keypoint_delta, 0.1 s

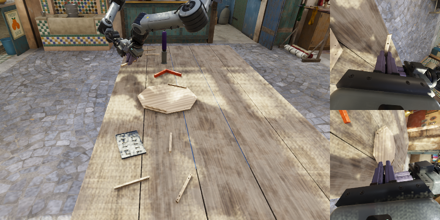R -178 441 1256, 69 50 -53, 39 -87 -31, 9. L -203 439 1201, -40 86 31, -68 -50 53, 8. Base. Camera 595, 0 54 84, 100 -1 0

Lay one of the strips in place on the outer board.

R500500500492513505505485495 L500500500507504496496496504 B500500500
